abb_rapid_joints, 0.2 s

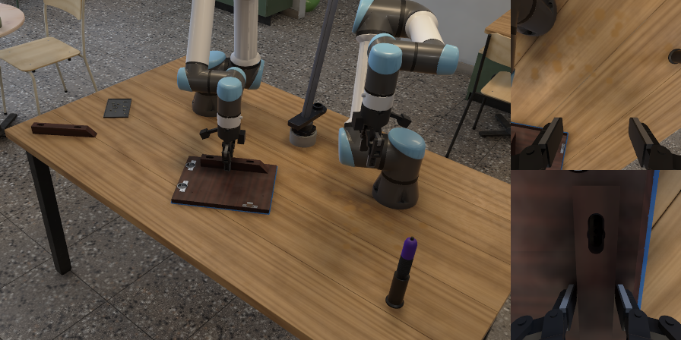R joints 34 9 130 140 90 -89, 334 -73 803, 0 0 -100, -84 -54 0, 42. L joints -30 -37 121 84 90 -75, 327 420 1060, -1 0 -100, 71 71 0, 68. Camera 1465 943 1866, -63 -50 -59, -64 77 4
T_ROB_R: MoveAbsJ [34.1,9.4,130.5,139.7,90.0,-88.6], vmax, fine, tool0;
T_ROB_R: g_MoveTo 42.0;
T_ROB_L: MoveAbsJ [-30.1,-37.2,121.4,84.1,90.0,-74.9], vmax, fine, tool0;
T_ROB_L: g_MoveTo 68.4;

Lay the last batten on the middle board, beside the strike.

T_ROB_R: MoveAbsJ [34.1,9.1,130.4,139.3,90.0,-88.6], vmax, fine, tool0;
T_ROB_L: MoveAbsJ [-30.1,-37.2,121.4,84.1,90.1,-74.9], vmax, fine, tool0;
